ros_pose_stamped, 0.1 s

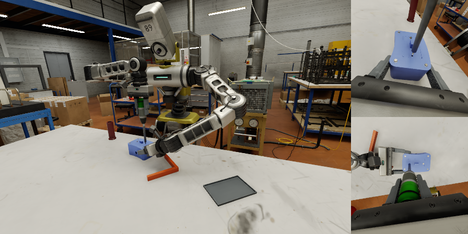R 347 22 225, 2 0 -100, 3 -100 0, 35. L 354 36 41, -30 -86 -42, -94 33 0, 81. Base. Camera 934 491 406, -86 -44 -28, -44 90 -5
right_pose: {position: {x: 0.3470, y: 0.0225, z: 0.2246}, orientation: {x: 1.000, y: 0.016, z: 0.008, w: 0.001}}
right_gripper: {position: 0.0346}
left_pose: {position: {x: 0.3539, y: 0.0357, z: 0.0409}, orientation: {x: 0.488, y: -0.688, z: 0.311, w: 0.438}}
left_gripper: {position: 0.0811}
base: {forward: 0.0000, left: 0.0000, turn_left: 0.000}

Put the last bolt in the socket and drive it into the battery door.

right_pose: {position: {x: 0.3474, y: 0.0234, z: 0.2246}, orientation: {x: 1.000, y: 0.016, z: 0.007, w: 0.001}}
right_gripper: {position: 0.0245}
left_pose: {position: {x: 0.3539, y: 0.0357, z: 0.0379}, orientation: {x: 0.488, y: -0.688, z: 0.310, w: 0.438}}
left_gripper: {position: 0.0711}
